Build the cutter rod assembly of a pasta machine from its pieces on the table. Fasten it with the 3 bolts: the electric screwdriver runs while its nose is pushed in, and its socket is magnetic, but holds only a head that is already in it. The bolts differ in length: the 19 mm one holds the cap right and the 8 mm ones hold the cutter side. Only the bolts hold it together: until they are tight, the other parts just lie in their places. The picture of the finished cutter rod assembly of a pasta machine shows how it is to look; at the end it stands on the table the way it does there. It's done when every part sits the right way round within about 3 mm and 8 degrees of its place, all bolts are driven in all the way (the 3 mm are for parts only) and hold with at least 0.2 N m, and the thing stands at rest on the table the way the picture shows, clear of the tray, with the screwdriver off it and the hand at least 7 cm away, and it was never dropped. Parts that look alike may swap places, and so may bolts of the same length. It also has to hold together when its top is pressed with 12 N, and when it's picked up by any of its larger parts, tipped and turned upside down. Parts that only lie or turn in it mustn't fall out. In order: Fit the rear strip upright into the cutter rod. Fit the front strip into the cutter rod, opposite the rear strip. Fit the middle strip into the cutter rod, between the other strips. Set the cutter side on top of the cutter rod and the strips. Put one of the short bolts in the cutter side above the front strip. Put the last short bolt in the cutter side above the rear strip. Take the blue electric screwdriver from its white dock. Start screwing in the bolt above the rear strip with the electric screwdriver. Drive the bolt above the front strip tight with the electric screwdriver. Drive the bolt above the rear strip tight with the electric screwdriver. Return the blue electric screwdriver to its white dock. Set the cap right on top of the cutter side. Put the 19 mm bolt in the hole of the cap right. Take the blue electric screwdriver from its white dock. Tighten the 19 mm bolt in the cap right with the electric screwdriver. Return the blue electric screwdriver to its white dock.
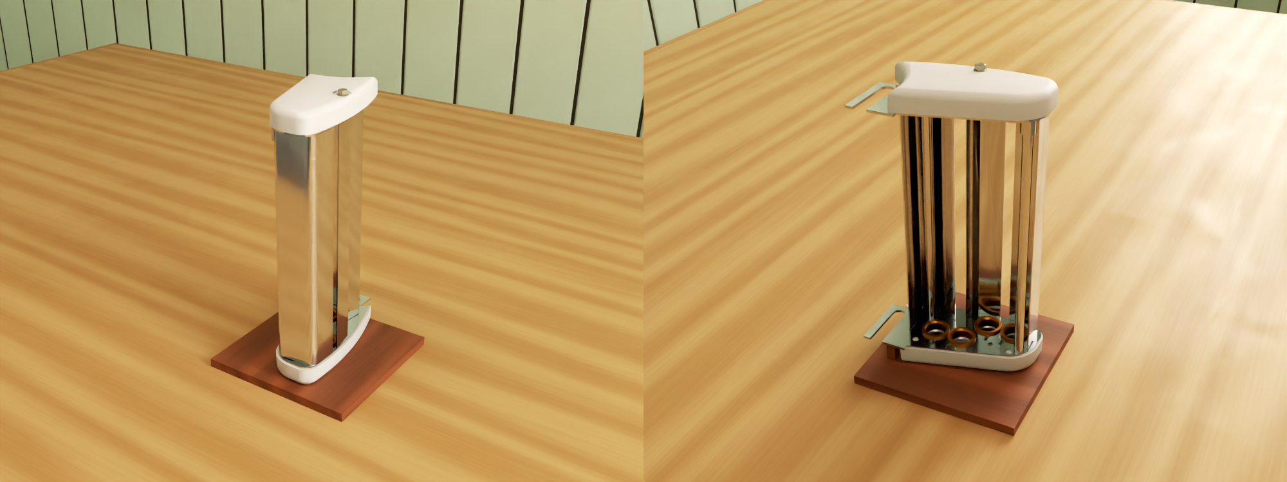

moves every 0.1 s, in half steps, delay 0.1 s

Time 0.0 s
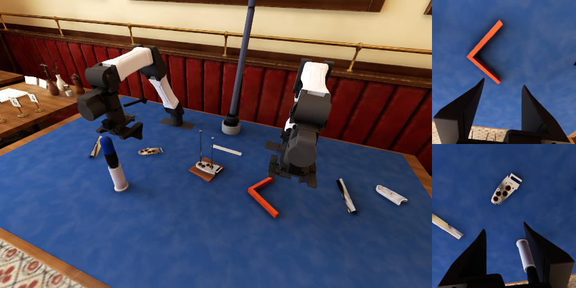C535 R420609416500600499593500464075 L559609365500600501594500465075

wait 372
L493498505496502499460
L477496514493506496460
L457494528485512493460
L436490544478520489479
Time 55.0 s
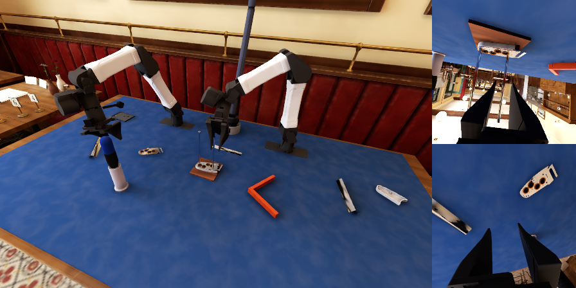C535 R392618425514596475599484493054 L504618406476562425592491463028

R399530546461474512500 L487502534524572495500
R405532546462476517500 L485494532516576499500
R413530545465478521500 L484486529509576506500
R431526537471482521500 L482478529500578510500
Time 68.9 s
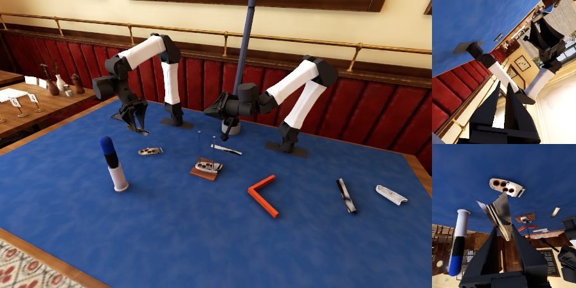C535 R426607431549573453557514581032 L490594441417516553456423455015

R590490519480464496500
R592492521480464496500
R591494525480466496500
R588492528481466494500
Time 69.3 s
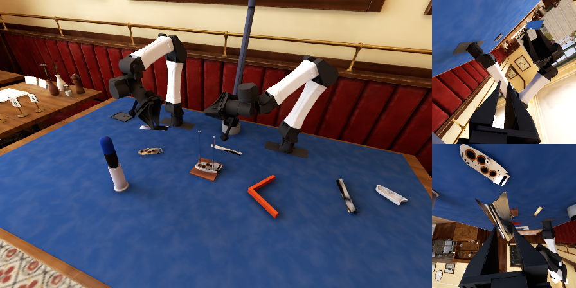C535 R443605434560567457538523590032 L490594441417516553456423455015

R585490532481468492500
R585488536482468488500
R584488540482470486500
R581486541485472483500
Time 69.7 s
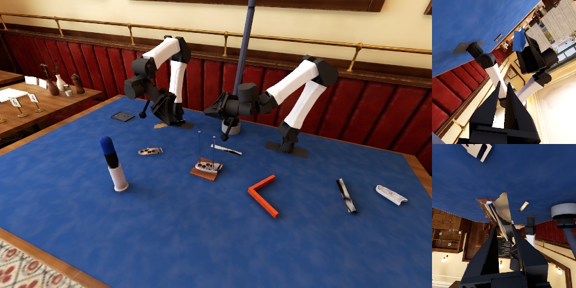C535 R458604441572559464522531593032 L490594441417516553456423455015

R579482543490478480500
R570480539494482480500
R558482534496486481500
R540488525499490485500
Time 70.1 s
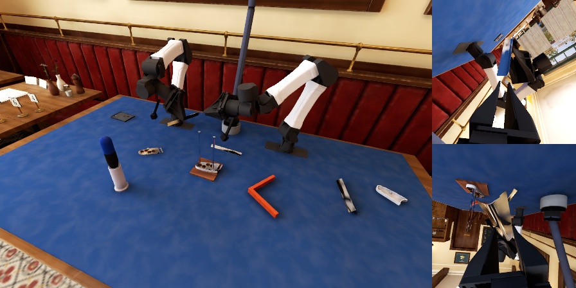C535 R471601448582549470514534593032 L490594441417516553456423455015

R521492515
hold
hold
hold
hold
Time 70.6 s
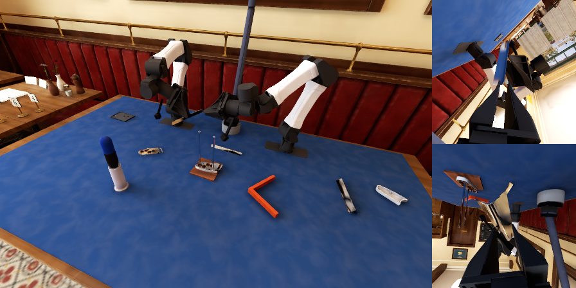C535 R473600449584546472513533593032 L490594441417516553456422455015

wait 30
L496498499
L487500503
L476502507498500502500
L467504514
L463504519
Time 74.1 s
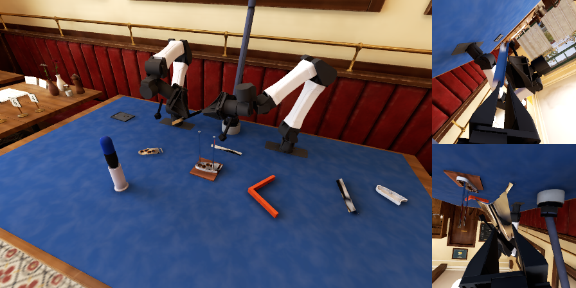C535 R473600449584546472513533593032 L486595442417517553456422456015

L472502515
L484498509
hold
L496496499500498502500
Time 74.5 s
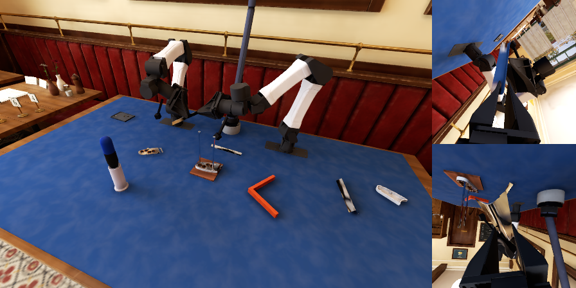C535 R473600449584546472513533593032 L483595444417517554456422456015

hold
hold
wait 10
L500498500500500502485
hold
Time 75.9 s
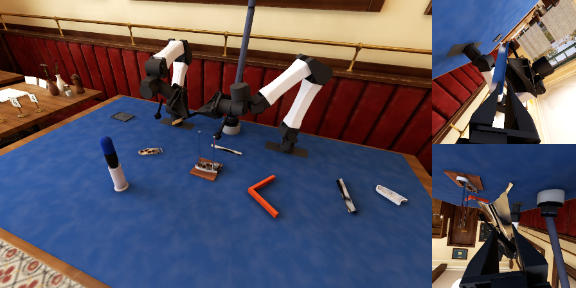C535 R473600449584546472513533593032 L483595444417516553456422456015

hold
hold
hold
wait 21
R504498503501500496514
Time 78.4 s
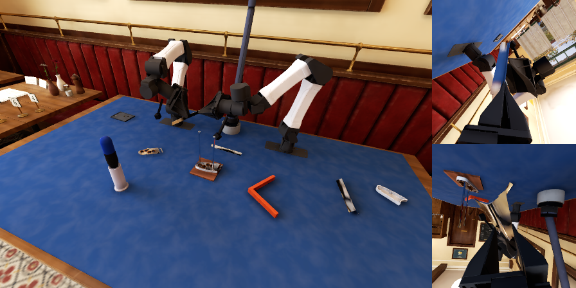C535 R473600449584546472513534593032 L483595444417516553456422456000

R504498503501500496512
hold
hold
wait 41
L498500498500498500500
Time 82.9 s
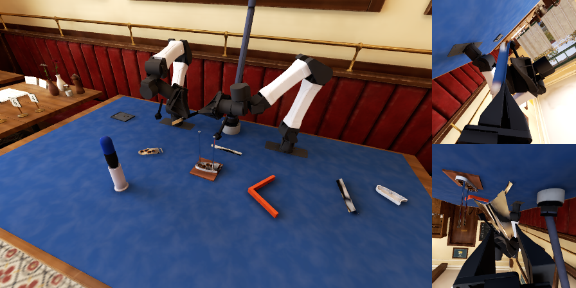C535 R473600449584546472513533593044 L483595444417517553456422456000

L502512490503498495500
L508522481509496486500
L506520473518490471500
L503508464527484457500
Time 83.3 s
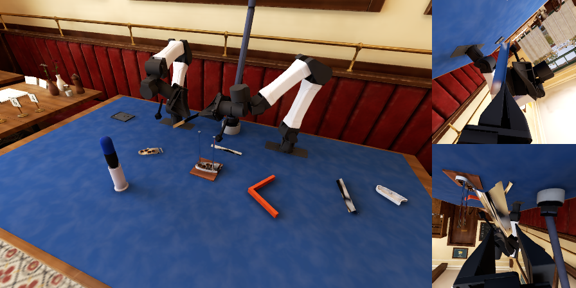C535 R473600449584546472513533593044 L484598441417522552450429450000

L504488460533478448500
L508476459536474444500
L508462453532472443500
R505500497500498502500 L499454445528470444500
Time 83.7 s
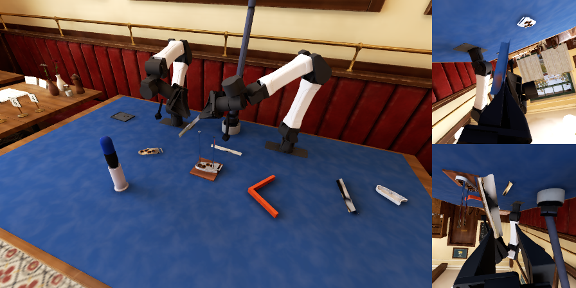C535 R473600449584546472513533593044 L485595434421540546440461430000

R514508482498490512500 L486452430521470449500
R526516464495484525500 L470462416512472451500
R543524441495488536500 L460480406505476458500
R556530426494498538500 L455498401500480461500
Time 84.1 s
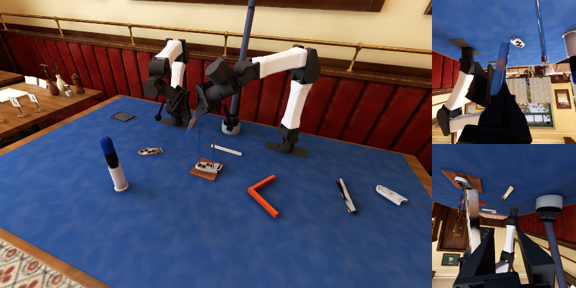C535 R478603444579556477501536593044 L480588419429560536445486417000

R564532417495516534500 L464518399497482463500
R568534418495534525500 L481532406497486463500
R571534423493552513500 L507538428499490463500
R569534431493562505496 L529536451501492467500
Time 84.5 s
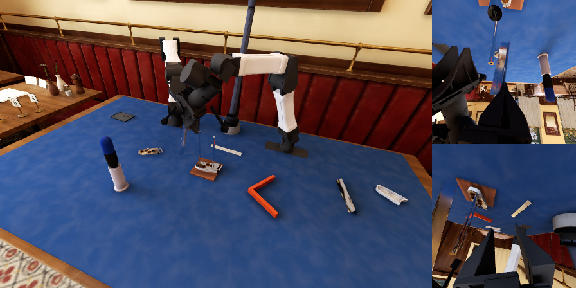C535 R489609429562569463511540591044 L476592403442576529452497413000

R563532443493566494500 L538524473503496476500
R552528456492562490496 L537516491503498486500
R535522470492548488500 L529508500
R524516481494534491496 L522506502
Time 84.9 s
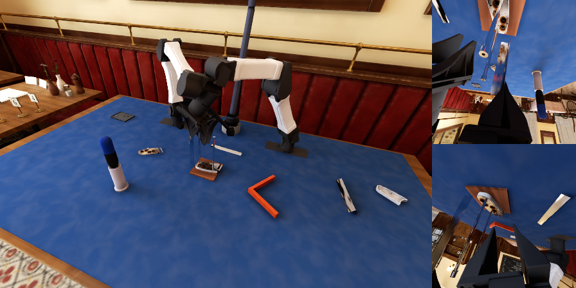C535 R499615420545565439545543578036 L483596400451582530454504411000

R517512489496526491500 L512502500500502502500
R512510492495520493496
R507506495 L500498500
R503502496498506498496
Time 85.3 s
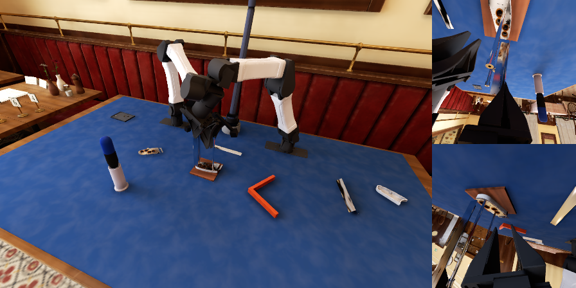C535 R501617418539562432556543571028 L485597400451582530453504412000

hold
R502500498498502498496
hold
R500500498500502498496
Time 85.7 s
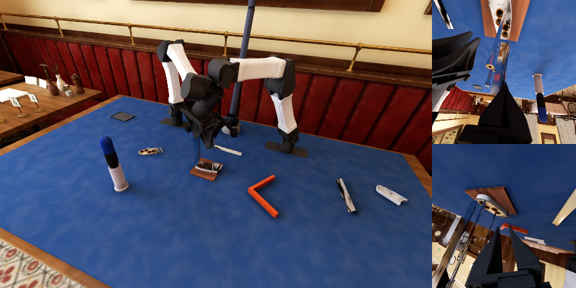C535 R501617418539561431557543570020 L485597400451582530453504412000

hold
hold
R500500500500500500500
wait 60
L502498500
L506500501502500502500
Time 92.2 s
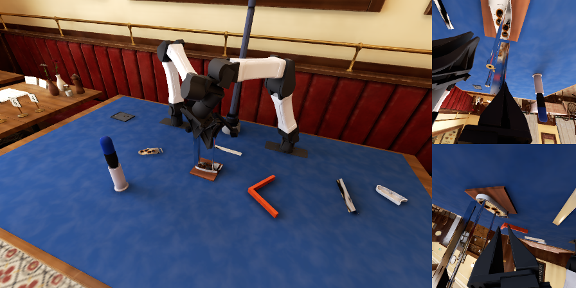C535 R501617418539561431558542570016 L485597400451582530453504412000

L510502502
L510504502
hold
hold
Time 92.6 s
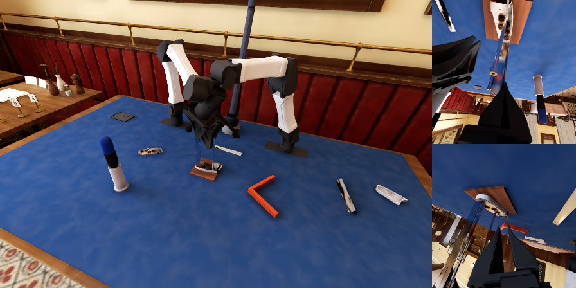C535 R501617418539561431558542570016 L487598400451582530454505411000

L498496500
L498496500
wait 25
L496496499501502504500
L496498497
L496500499
